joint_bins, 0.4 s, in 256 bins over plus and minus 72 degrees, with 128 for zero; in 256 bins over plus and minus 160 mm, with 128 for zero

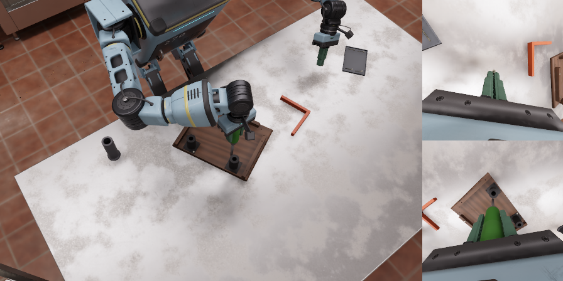R joints 122 24 -77 83 -91 103 -121, 571 -120 960, 0 0 -100, -1 -100 0, 33. L joints 85 93 -69 114 -78 48 15, 452 428 831, 37 -37 -86, -6 -93 37, 2. Torso joints 352. Base. Camera 986 -524 1961, -39 29 -88, 59 81 1

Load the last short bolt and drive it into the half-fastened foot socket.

141 126 119 127 141 126 131 0 125 123 122 141 142 103 91 0 130 128 128 128
